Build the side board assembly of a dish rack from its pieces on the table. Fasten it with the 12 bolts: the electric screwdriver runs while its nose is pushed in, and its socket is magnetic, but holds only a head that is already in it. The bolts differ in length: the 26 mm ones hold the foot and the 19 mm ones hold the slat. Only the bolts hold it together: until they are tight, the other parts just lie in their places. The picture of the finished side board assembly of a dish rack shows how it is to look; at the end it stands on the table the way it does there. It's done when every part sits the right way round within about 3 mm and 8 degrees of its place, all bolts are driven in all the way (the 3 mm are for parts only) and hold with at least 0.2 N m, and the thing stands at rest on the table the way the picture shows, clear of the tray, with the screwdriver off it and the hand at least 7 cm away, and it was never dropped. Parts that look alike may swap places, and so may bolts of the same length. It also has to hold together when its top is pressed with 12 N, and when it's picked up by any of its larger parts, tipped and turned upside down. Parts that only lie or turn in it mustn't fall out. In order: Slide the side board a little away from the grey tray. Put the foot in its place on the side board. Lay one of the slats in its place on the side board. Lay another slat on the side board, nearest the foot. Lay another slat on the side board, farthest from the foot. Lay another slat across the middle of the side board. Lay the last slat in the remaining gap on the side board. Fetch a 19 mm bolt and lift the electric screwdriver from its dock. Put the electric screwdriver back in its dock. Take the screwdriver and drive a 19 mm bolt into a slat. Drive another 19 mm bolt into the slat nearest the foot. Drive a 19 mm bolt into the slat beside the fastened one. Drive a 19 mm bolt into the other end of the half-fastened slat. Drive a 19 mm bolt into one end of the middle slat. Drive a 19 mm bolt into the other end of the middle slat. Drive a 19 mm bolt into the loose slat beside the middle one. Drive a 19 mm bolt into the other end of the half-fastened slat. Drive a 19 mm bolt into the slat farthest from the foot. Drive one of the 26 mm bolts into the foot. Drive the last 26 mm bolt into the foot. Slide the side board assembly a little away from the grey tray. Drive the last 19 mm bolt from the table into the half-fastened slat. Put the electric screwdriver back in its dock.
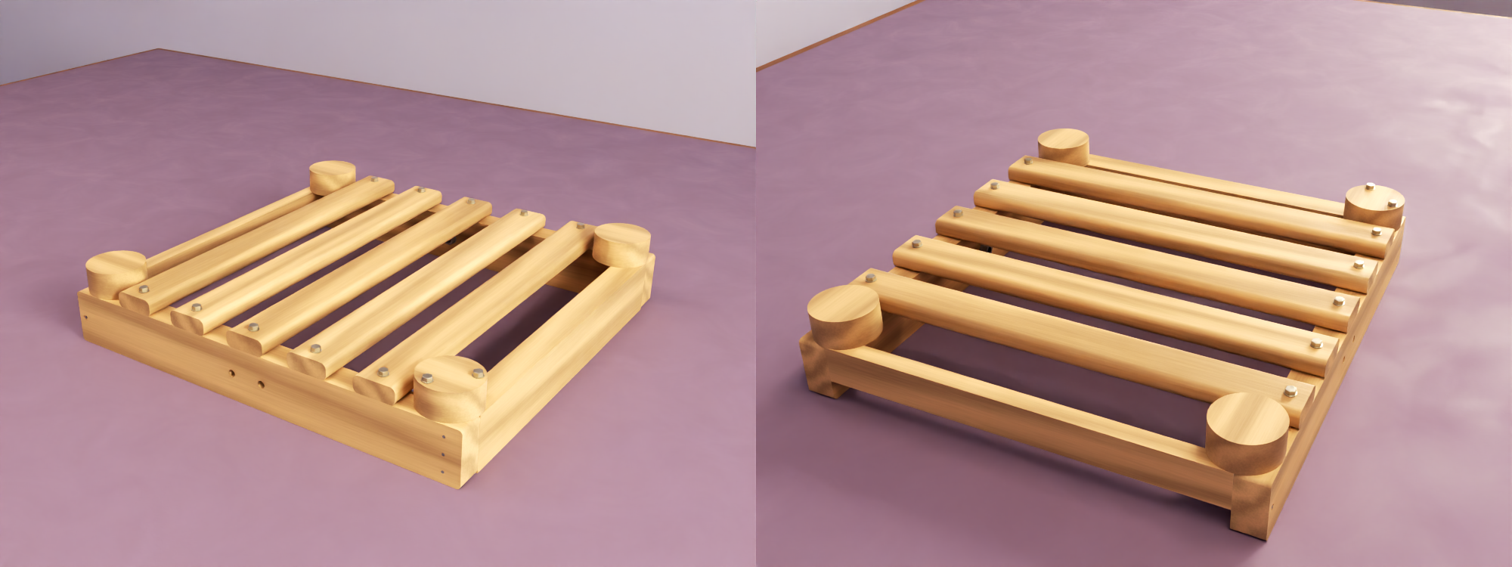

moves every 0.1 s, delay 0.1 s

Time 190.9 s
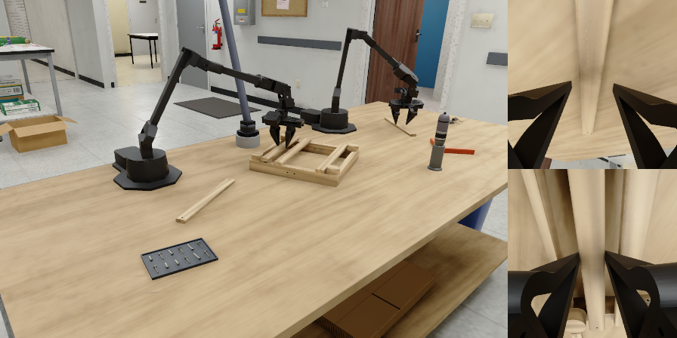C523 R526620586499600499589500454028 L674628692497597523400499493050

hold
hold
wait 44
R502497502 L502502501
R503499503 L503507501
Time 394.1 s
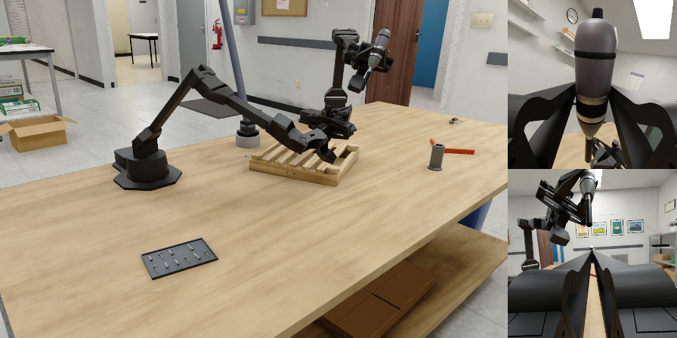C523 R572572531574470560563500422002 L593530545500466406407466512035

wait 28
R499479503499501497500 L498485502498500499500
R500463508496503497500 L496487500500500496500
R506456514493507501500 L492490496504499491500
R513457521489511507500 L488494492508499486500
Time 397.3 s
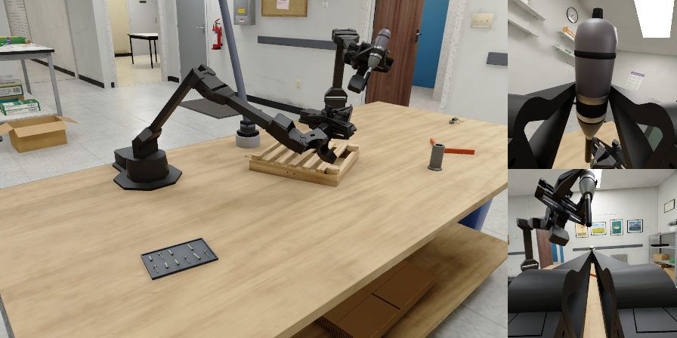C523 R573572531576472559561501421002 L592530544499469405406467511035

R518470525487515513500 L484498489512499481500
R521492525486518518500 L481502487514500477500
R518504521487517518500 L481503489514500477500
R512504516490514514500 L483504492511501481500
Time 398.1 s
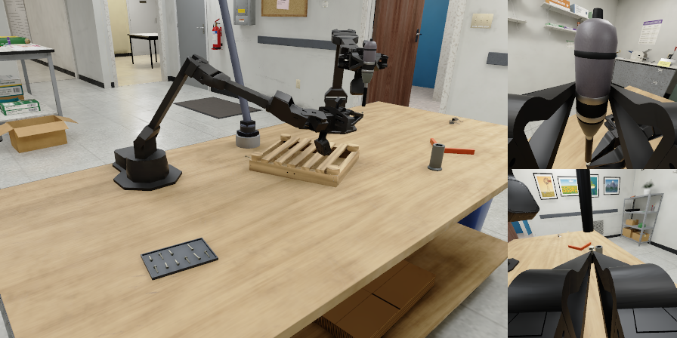C523 R583581540592510538539500408002 L584540538493498400400501507035

R496468502 L498497502
hold
hold
hold
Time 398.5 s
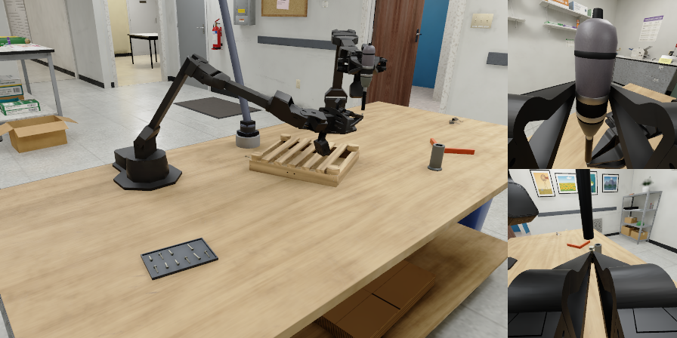C523 R583581540592511538538500408002 L584543538493498400400501507035

hold
hold
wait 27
L499489503
R497471502 L499490502
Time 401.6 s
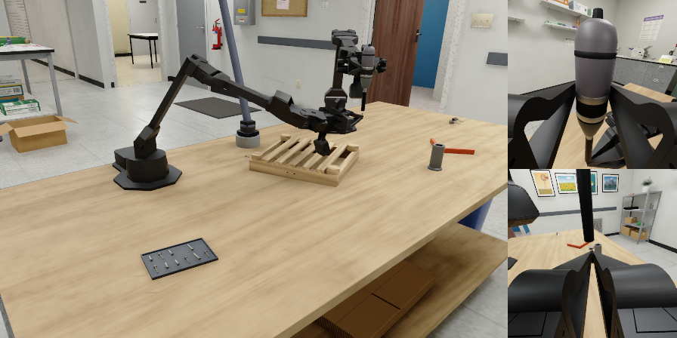C523 R583581540592511538538500408002 L584543538493498400400501507035

R497474502 L500493500498500501500
R497475502 L500496499
L500498498499500500500
R497476503500499496500 L500495498498500499500
L500493499
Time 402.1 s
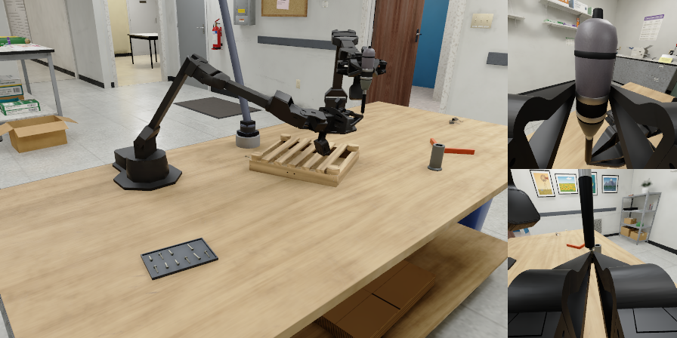C523 R583581540592510538538499407002 L583545537493499400400501507035

L500492499497500501500
L500492499497500502500
L500491499497500500500
L500488501497500498500
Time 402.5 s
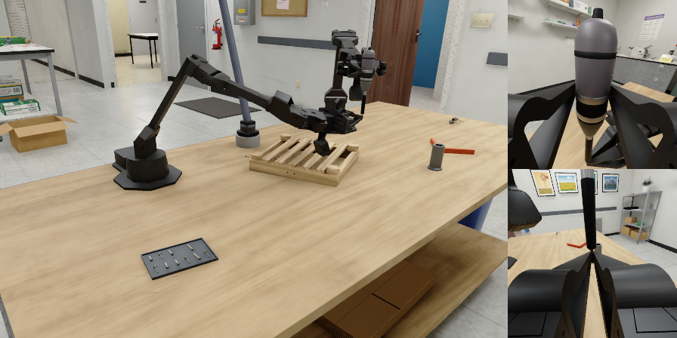C523 R583581540592511538538500408002 L583546536493499400400500507035

L500489501497500500500
R498472503 L500489501497500502500
R497466503500500494500 L501491500
R496460504500500493500 L501492500498500500500
R496459504
hold
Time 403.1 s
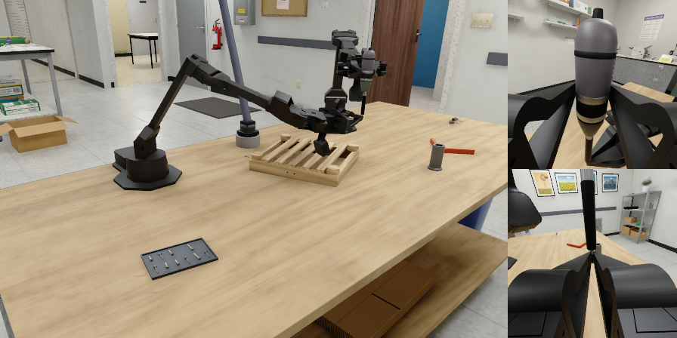C523 R583581540592511538538500407002 L583546536493499400400500507035

hold
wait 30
R496459505500499492514
R496459505500499492510
hold
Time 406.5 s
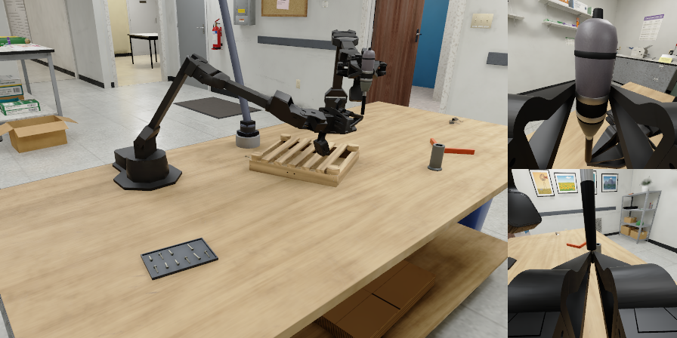C523 R583581540592511538538501407012 L583546536493500400400500507035

hold
R494460503499499493496 L500487502
R491458501498499493500 L500485502496500500500
R484457499 L500484503
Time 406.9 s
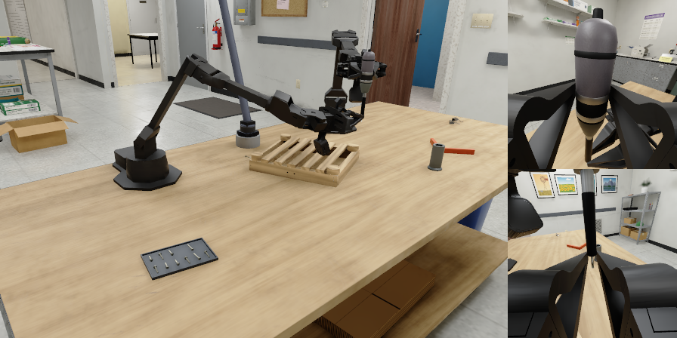C523 R583580540592510538538501407010 L583547536493500400400500507035

R475456497498499493500
R467459500496497493503
R461465507493494494500
R457472522489490495500
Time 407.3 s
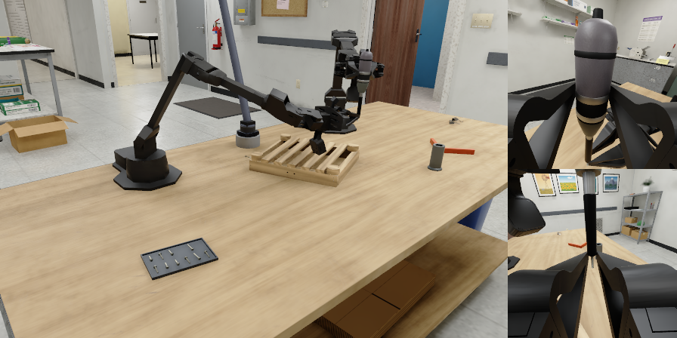C523 R577580540591511539539499408013 L581546536492500400400499508035

R457483540485485498500
R457491552482481499500 L502484503
R457495561479478499500 L502483503
R455497563478476499500 L501483503
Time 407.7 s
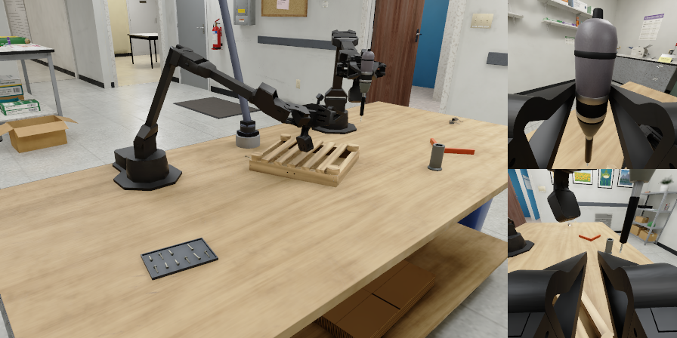C523 R565582550584520550553487416013 L583546536493500400400500507035

R454500562477475499500 L500484503496500500500
R451503560477474499500 L495489502496501500500
R449506558476473499500 L487496500496502500500
R446507555476472499500 L475507497496504500500
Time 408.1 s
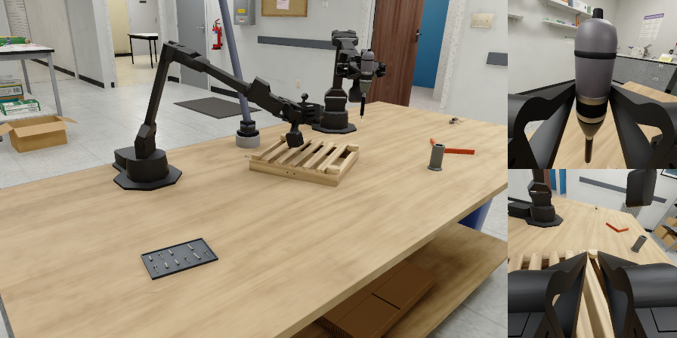C523 R552588568568537564574472438013 L583546536493499400400501507035

R444508551476472499500 L462520495496506500500
R442510546476471499500 L453529494496508501500
R441514541476471499500 L448533494496509501500
R440517536476470499500 L446534494496510501500
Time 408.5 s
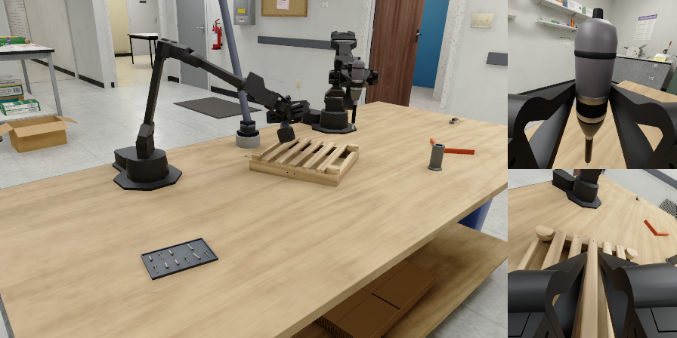C523 R536597584545557569589463472013 L572555534487498401401501513035

R441518531475470498500 L447532495495509501500
R442518525474469498500 L453531496495508501500
R445518519474468498500 L463530498496506501500
R449517513474469497500 L474526499497504501500
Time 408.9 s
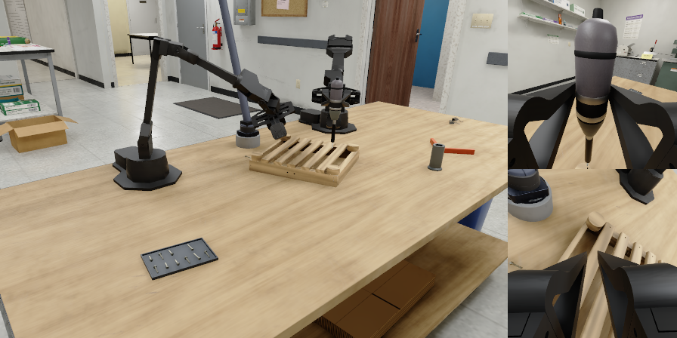C523 R519607593522576561592463513013 L557570531478496402402501522035

R453517507474469497500 L485518500
R457519502473469496500 L492511501
R461522498472469497500 L497503501
R467522495472469497500 L499496501
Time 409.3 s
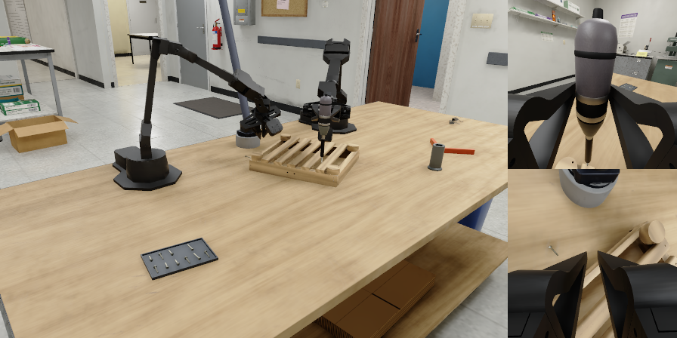C523 R504617596504591541581473552013 L553579531476497403403501524035

R475518493472469496500 L499492501
R482516492474471495500
R488514493477474495500
R494513495482480495500
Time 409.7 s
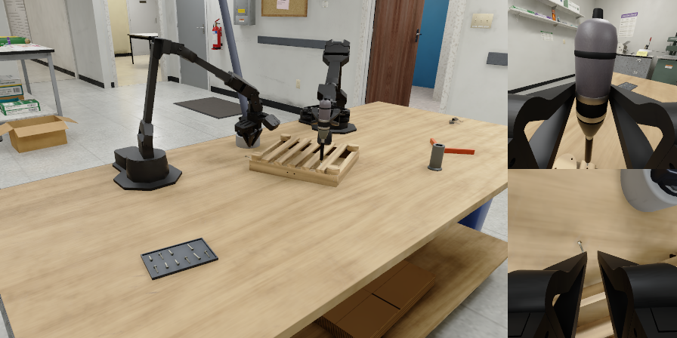C523 R497623594499599513558490581013 L553581531476496403403501524035

R497514497488487496500
R499513499493493497500
R499512500
R500509500499498499500
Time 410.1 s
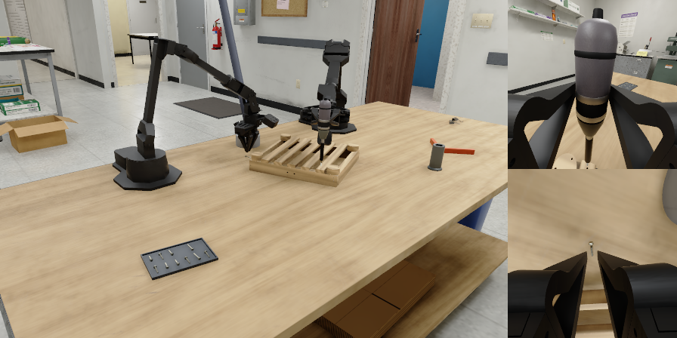C523 R495627593502600499546500589013 L553581531476497403403501524035

hold
R500502500
hold
hold
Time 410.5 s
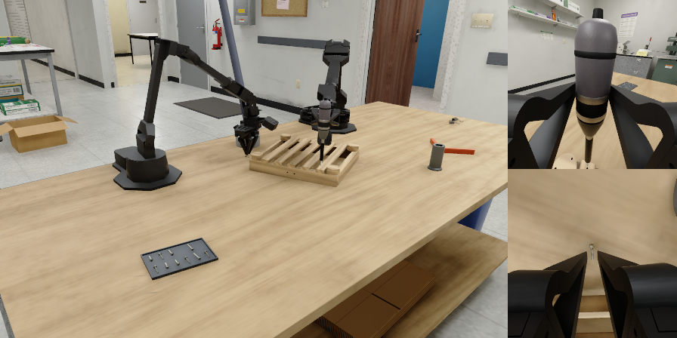C523 R495629593502600499545500589013 L553581531476497403403501524035

hold
hold
hold
hold
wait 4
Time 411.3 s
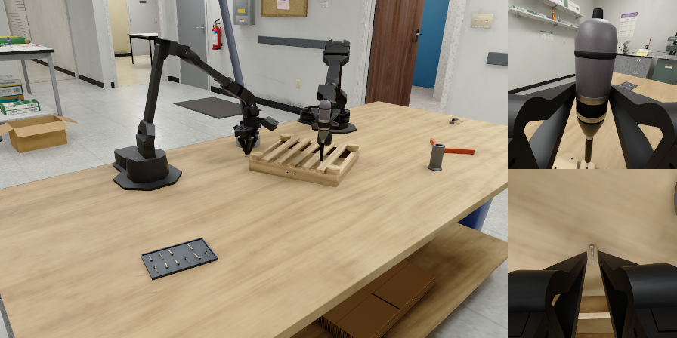C523 R495629593502600499545500589013 L553581531476497403403501524035

hold
hold
hold
hold
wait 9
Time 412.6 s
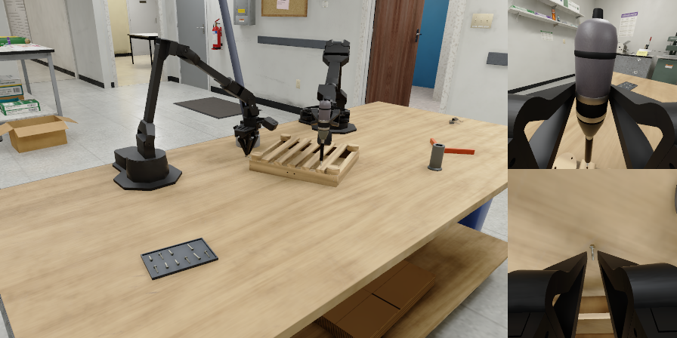C523 R495629593502600499545501589013 L553581531476497403403501524035

hold
hold
hold
hold
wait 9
